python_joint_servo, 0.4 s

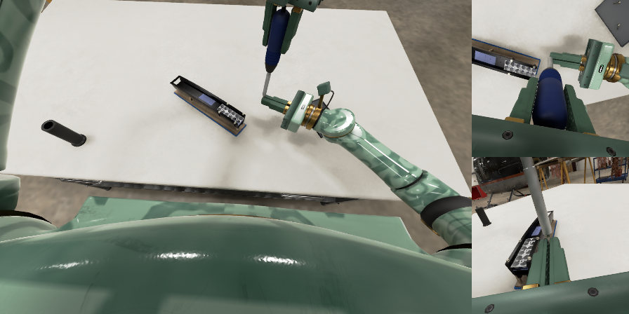R joints 32 44 -45 110 -67 23 -80, 500 -66 110, 43 90 -8, 90 -43 0, 2. L joints 120 -1 -92 71 146 -115 80, 506 -57 276, 0 0 -100, -50 -86 0, 32. Torso joints 243. Base. Camera 164 3 491, 36 2 -93, 7 -100 0
right.servo_j([0.551, 0.772, -0.786, 1.918, -1.172, 0.397, -1.404])
right.gripper.move(0.002)
left.servo_j([2.093, -0.015, -1.599, 1.242, 2.540, -2.005, 1.405])
left.gripper.move(0.032)
torso.move(0.243)
base.move(0.000, 0.000, 0.000)

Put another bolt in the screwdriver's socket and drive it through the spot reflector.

right.servo_j([0.556, 0.778, -0.790, 1.927, -1.175, 0.389, -1.392])
right.gripper.move(0.000)
left.servo_j([2.070, -0.008, -1.581, 1.260, 2.516, -2.014, 1.423])
left.gripper.move(0.000)
torso.move(0.241)
